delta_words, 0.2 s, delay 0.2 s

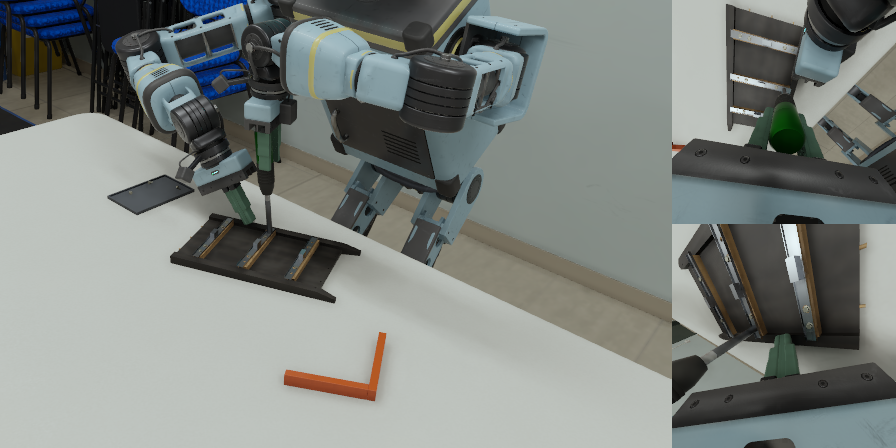R -117 671 1168, 50 84 -20, -79 54 29, 0. L -77 529 1131, 3 100 1, 29 -2 96, 30. Base. Camera 1461, 4 50 87, 100 -8 0

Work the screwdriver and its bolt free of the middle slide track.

R down 18 tipaway 1 tipleft 1 L left 1 down 3 tipaway 1 close 9 B500500500
